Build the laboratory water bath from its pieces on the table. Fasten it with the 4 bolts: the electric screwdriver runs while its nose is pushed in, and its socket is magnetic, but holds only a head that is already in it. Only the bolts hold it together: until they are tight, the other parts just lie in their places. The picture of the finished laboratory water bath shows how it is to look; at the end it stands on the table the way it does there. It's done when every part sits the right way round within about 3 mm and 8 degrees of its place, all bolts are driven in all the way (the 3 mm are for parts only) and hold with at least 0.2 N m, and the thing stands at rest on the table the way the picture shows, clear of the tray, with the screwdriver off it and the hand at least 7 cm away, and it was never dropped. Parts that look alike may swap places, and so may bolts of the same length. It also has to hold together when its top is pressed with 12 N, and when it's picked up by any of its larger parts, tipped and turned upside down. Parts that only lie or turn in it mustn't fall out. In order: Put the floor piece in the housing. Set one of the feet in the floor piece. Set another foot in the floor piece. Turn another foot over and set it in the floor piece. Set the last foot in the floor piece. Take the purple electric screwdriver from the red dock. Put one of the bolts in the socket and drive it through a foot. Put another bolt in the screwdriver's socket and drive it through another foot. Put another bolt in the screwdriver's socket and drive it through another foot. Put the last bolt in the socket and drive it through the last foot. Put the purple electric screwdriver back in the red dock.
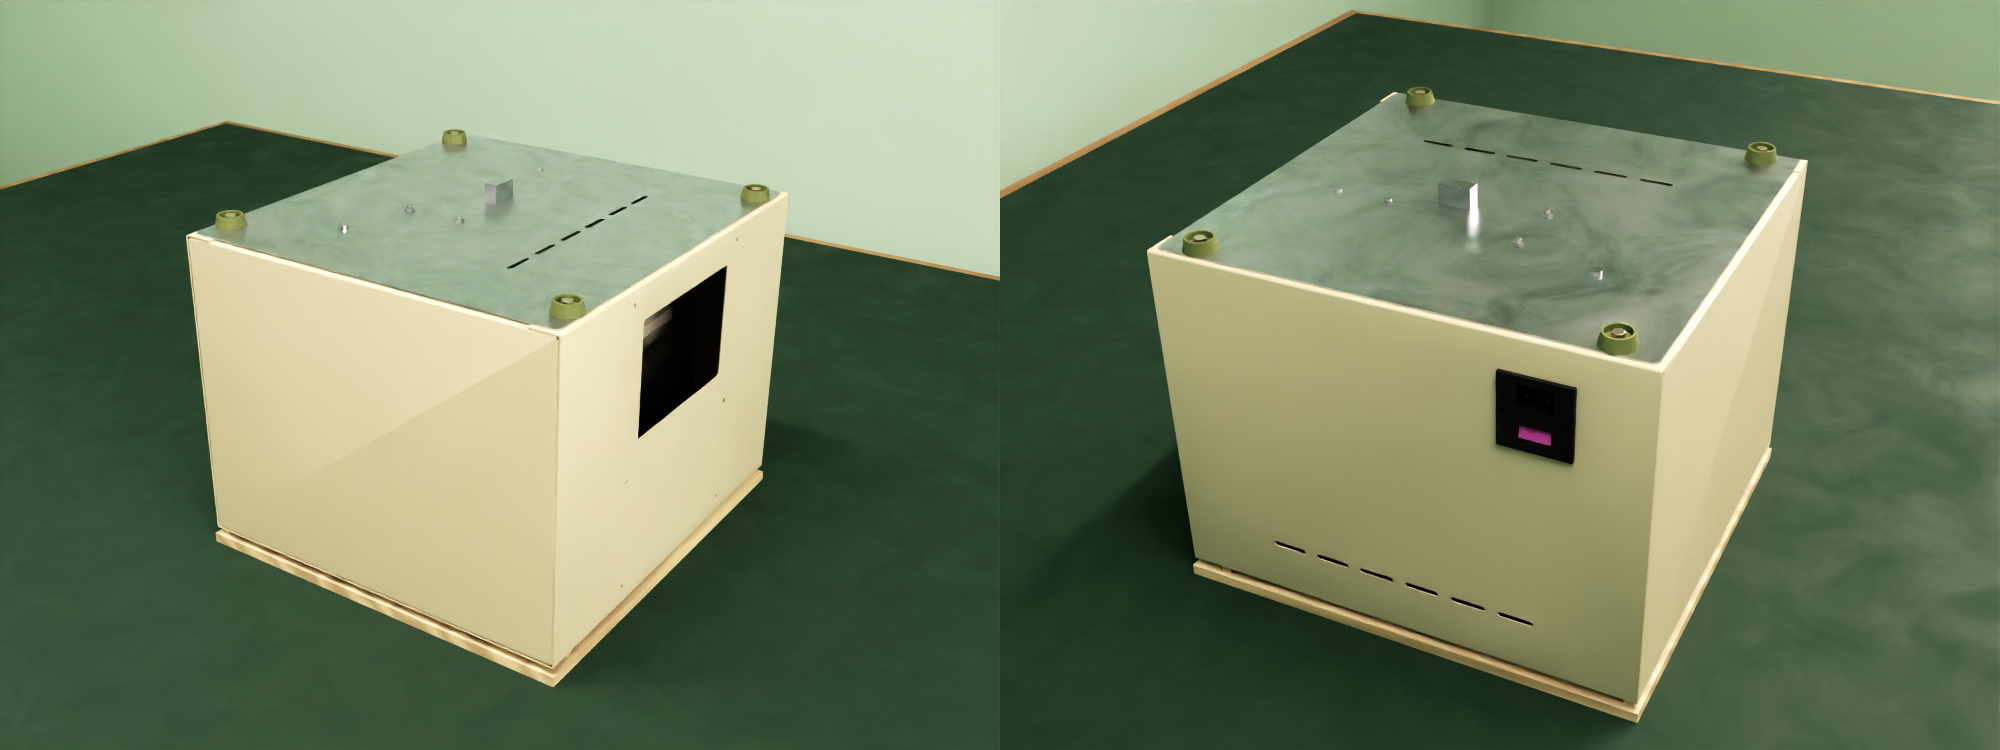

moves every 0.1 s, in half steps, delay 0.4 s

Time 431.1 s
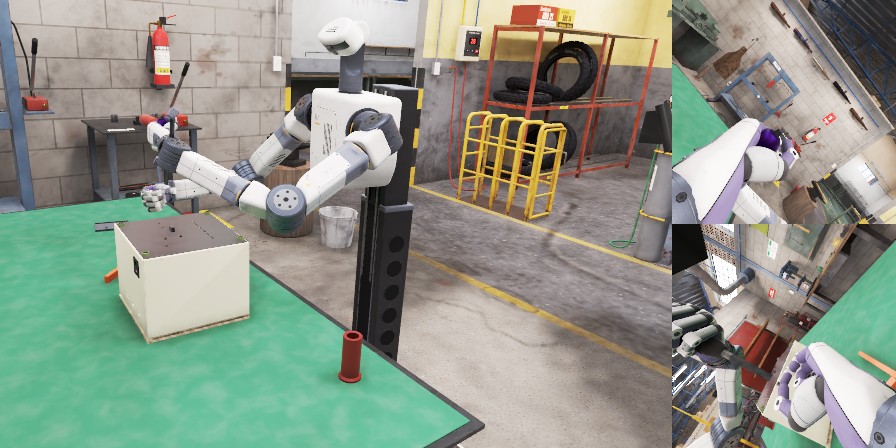C519 R386609616574478436435500424000t518539606i519552608m507543568r490541561l479540555e428621720 L389563633524491597597511477000t535437603i520463569m505464569r491468565l479470562e475599558

hold
Rt500503498
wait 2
Rt500502499
Ri500498498 Ll499490484
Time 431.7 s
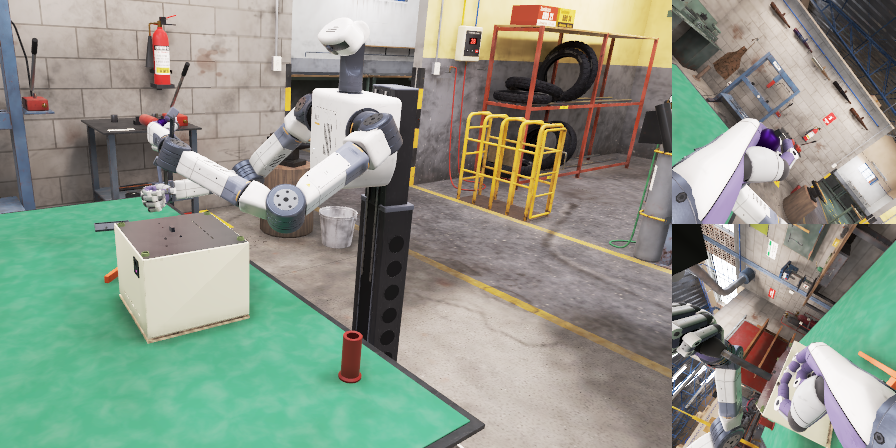C519 R386609616574478436435500424000t518539606i519552608m507543568r490541561l479540555e428621720 L389563633524491597597511477000t535437603i520463569m505464569r491468565l479470562e475599558

Lm501490488
Lr498489486
hold
hold
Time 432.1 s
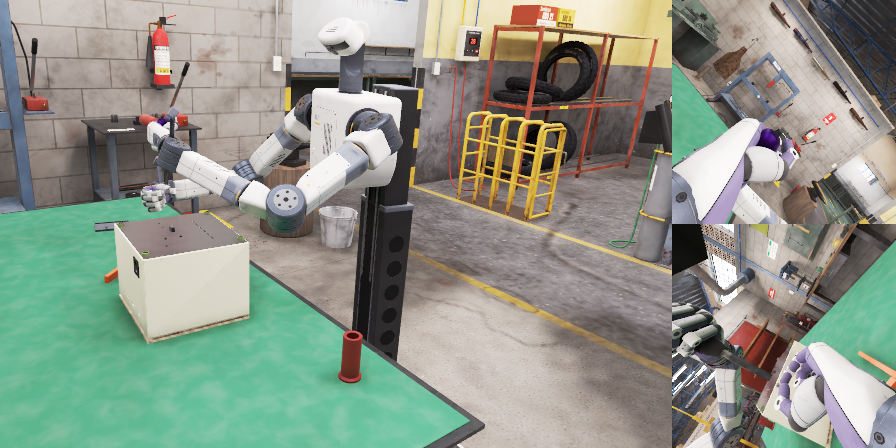C519 R386609616574478436435500424000t518540605i519552609m507543568r490541561l479540555e428621720 L389563633524491597597511477000t535437603i520463569m505464569r491468565l479470562e475599558

Lm500490488
hold
Lr499489486
hold
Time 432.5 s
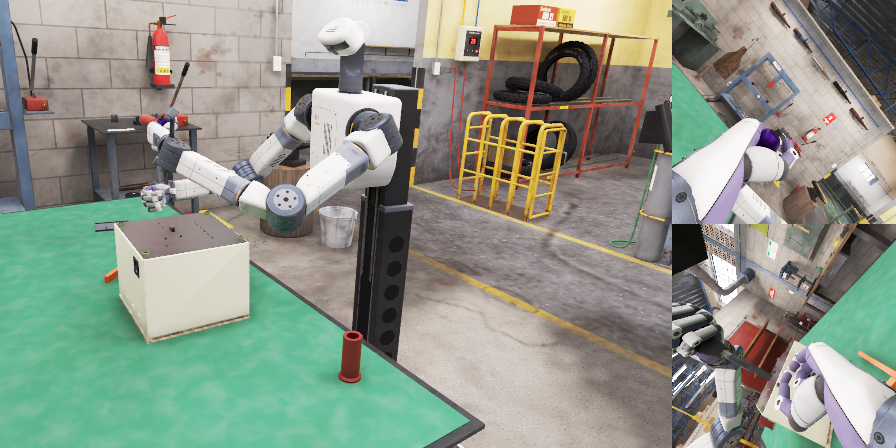C519 R386609616574478436435500424000t518540605i519552608m507543568r490541561l479540555e428621720 L389563633524491597597511477000t535437603i520463569m506464569r491468565l478470562e475599558

hold
hold
Lm499490488
hold
Rt500501500i500497498
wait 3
Lr500489486
Rt500502499
hold
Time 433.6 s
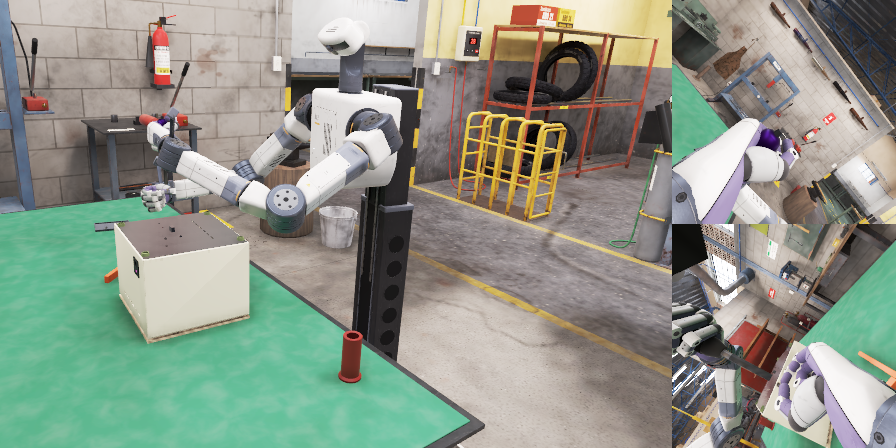C519 R386609616574478436435500424000t517539606i519552608m507543568r490541561l479540555e428621720 L389563633524491597597511477000t535437603i520463569m505464569r491468565l478470562e475599558

Lm500490488
hold
Li501491491
Lr499489486
hold
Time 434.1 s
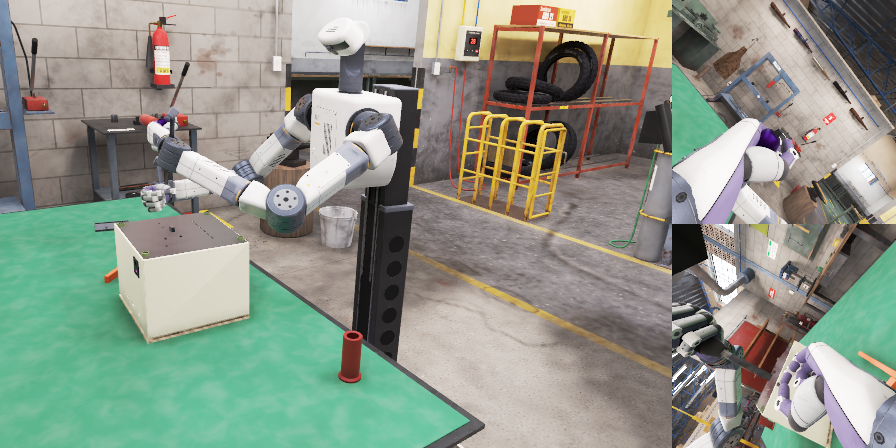C519 R386609616574478436435500424000t517539606i519552608m507543568r490541561l479540555e428621720 L389563633524491597597511477000t535437603i520463569m505464569r491468565l478470562e475599558

hold
hold
hold
hold
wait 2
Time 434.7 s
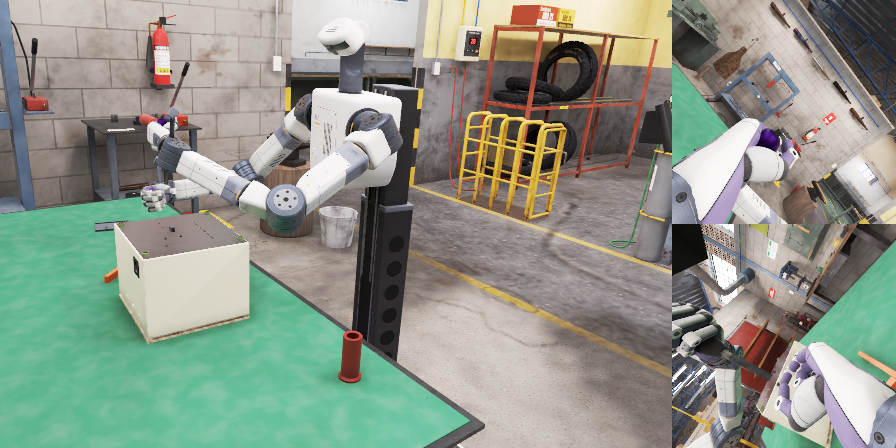C519 R386609616574478436435500424000t517539606i519552608m507543568r490541561l479540555e428621720 L389563633524491597597511477000t535437603i520463569m505464569r491468565l478470562e475599558

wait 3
Lm501490488
hold
Li501492490l500490483
Rt501502499 Lr498489486l499490483
hold
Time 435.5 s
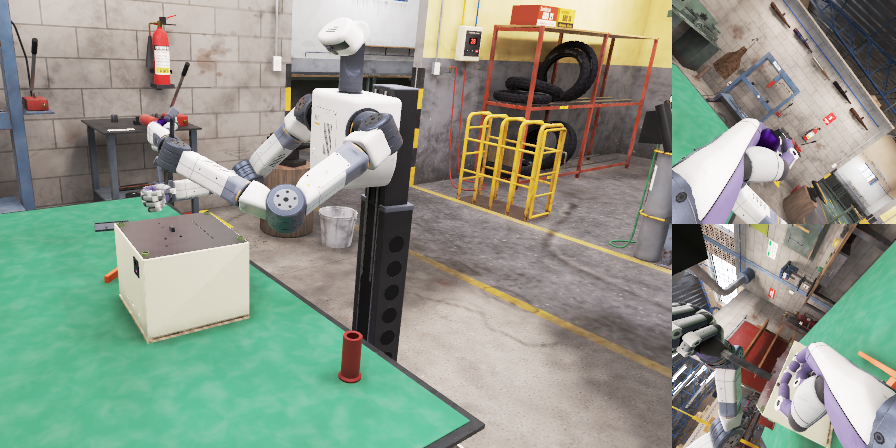C519 R386609616574478436435500424000t517539606i519552608m507543568r490541561l479540555e428621720 L389563633524491597597511477000t535437603i520463569m506464569r491468565l478470562e475599558

Lm500490488
Ri500498499
hold
Lr499489486
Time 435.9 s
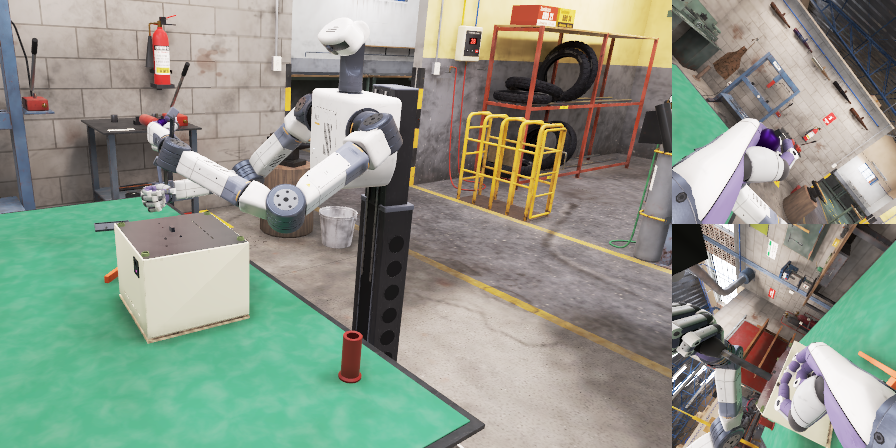C519 R386609616574478436435500424000t518539606i519552608m507543568r490541561l479540555e428621720 L389563633524491597597511477000t535437603i520463569m506464569r491468565l478470562e475599558

Lm499490488
hold
hold
hold
hold
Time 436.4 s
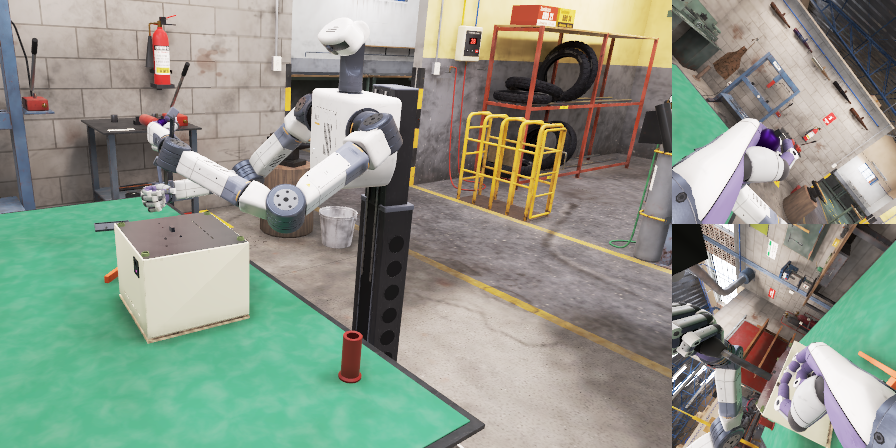C519 R386609616574478436435500424000t518539606i519552608m507543568r490541561l479540555e428621720 L389563633524491597597511477000t535437603i520463569m506464569r491468565l478470562e475599558

hold
hold
Ll500489483
Lr500489486
Lm500490488
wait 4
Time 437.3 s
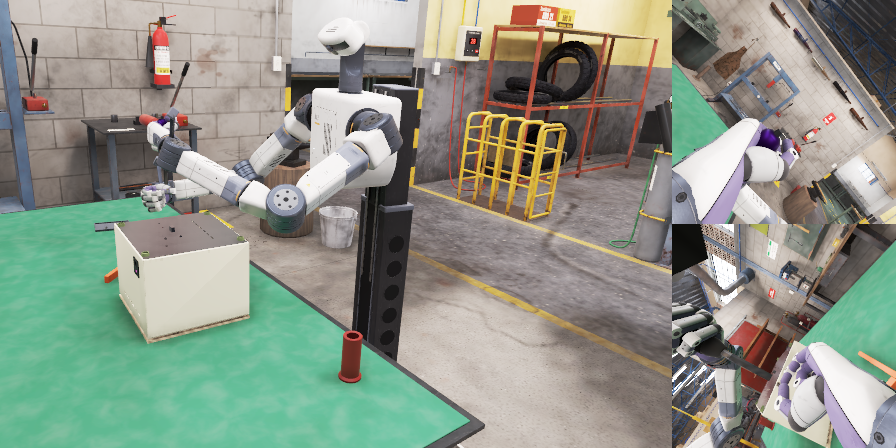C519 R386609616574478436435500424000t518539606i519552608m507543568r490541561l479540555e428621720 L389563633524491597597511477000t535437603i520463569m505464569r491468565l479470562e475599558

Li502491491
Lr499489486
hold
hold
Ll499490484
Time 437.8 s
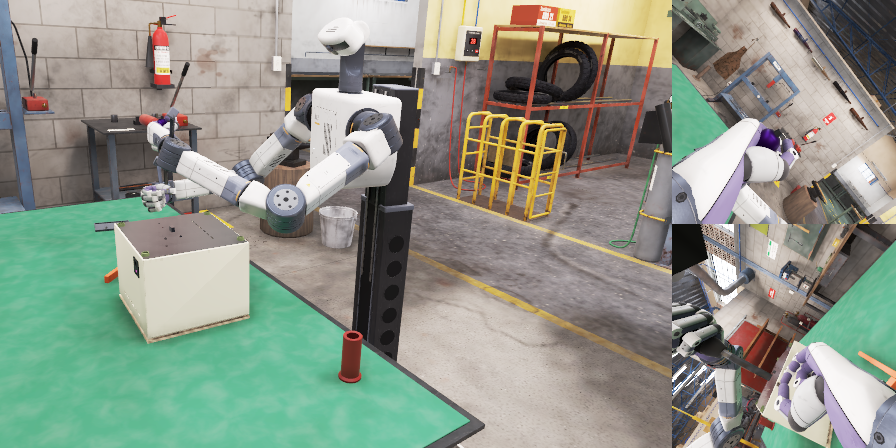C519 R386609616574478436435500424000t518539606i519552608m507543568r490541561l479540555e428621720 L389563633524491597597511477000t536437603i520463569m505464569r491468565l479470562e475599558

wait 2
Lm500490488
Li501492490
hold
Rt500502499
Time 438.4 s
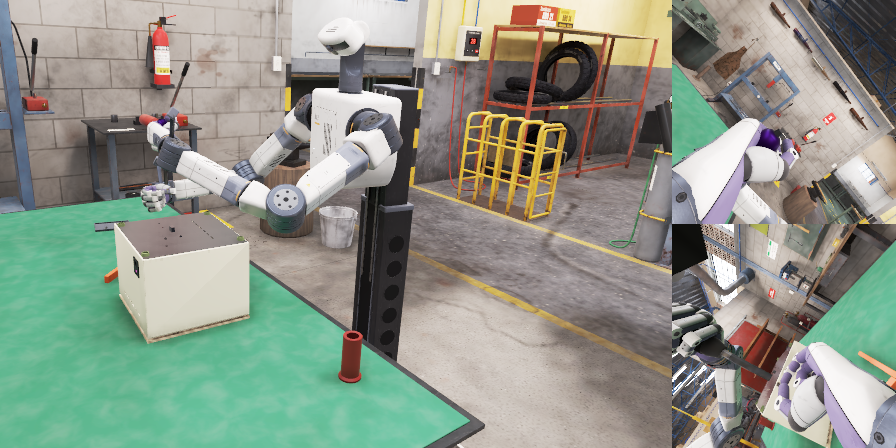C519 R386609616574478436435500424000t518539606i519552608m507543568r490541561l479540555e428621720 L389563633524491597597511477000t536437603i520463569m505464569r491468565l478470562e475599558

hold
hold
Lr498489486
hold
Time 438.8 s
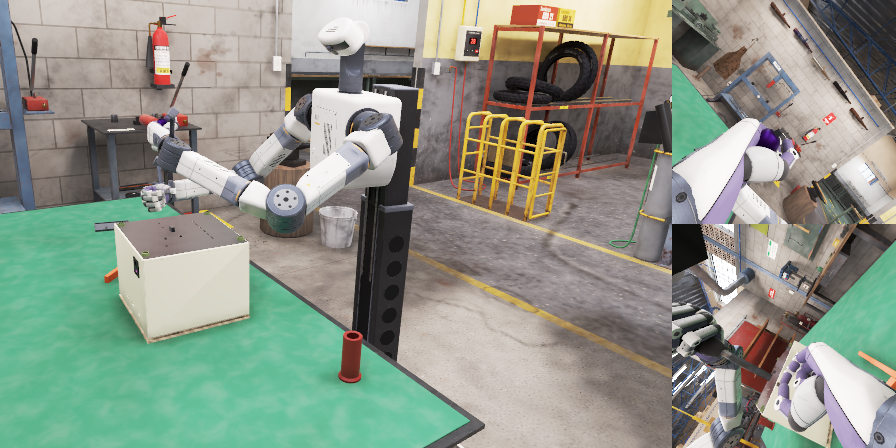C519 R386609616574478436435500424000t518539606i519552608m507543568r490541561l479540555e428621720 L389563633524491597597511477000t536437603i520463569m505464569r491468565l478470562e475599558

hold
hold
hold
Lr499489486
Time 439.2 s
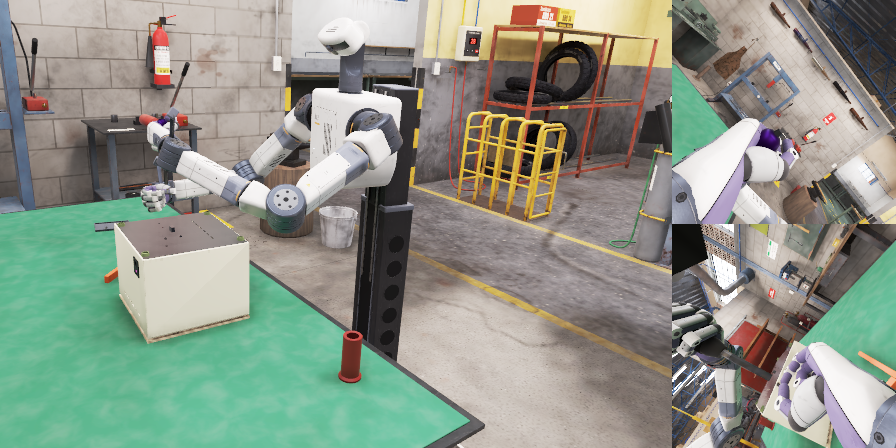C519 R386609616574478436435500424000t518540606i519552608m507543568r490541561l479540555e428621720 L389563633524491597597511477000t536437603i520463569m505464569r490468565l478470562e475599558

hold
hold
Li501491491
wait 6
Lr500489486
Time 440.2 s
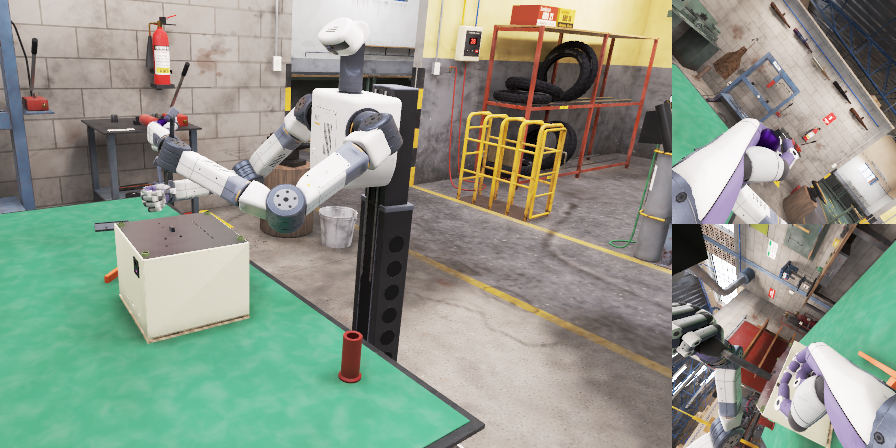C519 R386609616574478436435500424000t518540606i519552608m507543568r490541561l479540555e428621720 L389563633524491597597511477000t536437603i520463569m505464569r491468565l478470562e475599558

hold
Li501492490
Ll500490483
hold
hold
Lr499489486
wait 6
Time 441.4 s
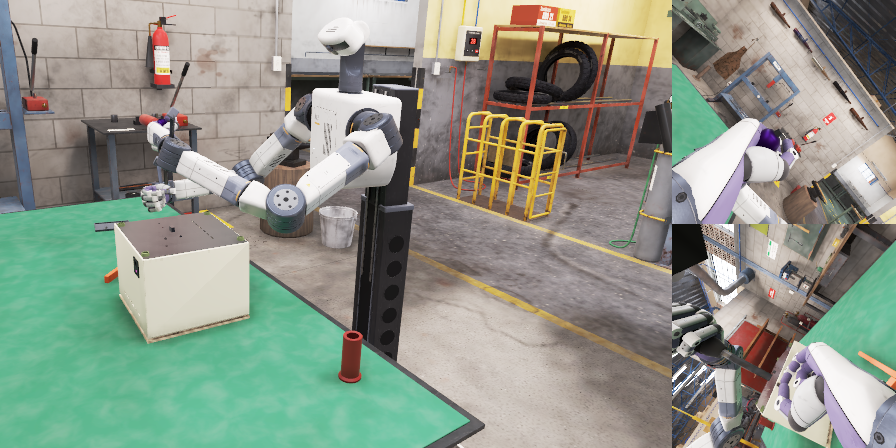C519 R386609616574478436435500424000t518540606i519552608m507543568r490541561l479540555e428621720 L389563633524491597597511477000t536437603i520463569m505464569r491468565l479470562e475599558

hold
hold
Ll499490484
Lr498489486
hold
hold
hold
hold
hold
Lr499489486
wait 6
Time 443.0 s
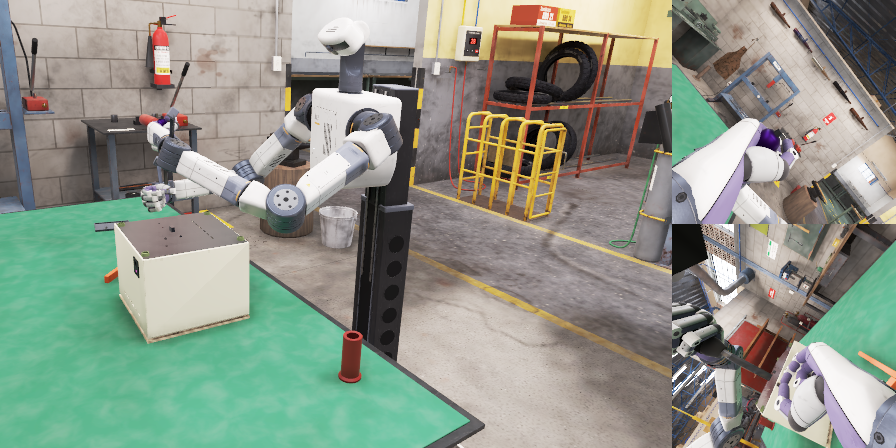C519 R386609616574478436435500424000t518540605i519552608m507543568r490541561l479540555e428621720 L389563633524491597597511477000t536437603i520463569m505464569r491468565l478470562e475599558

Lr500489486
hold
hold
hold
hold
Rt500502499
hold
hold
Lr499489486
hold
Li501491491
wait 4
Ll500489483
hold
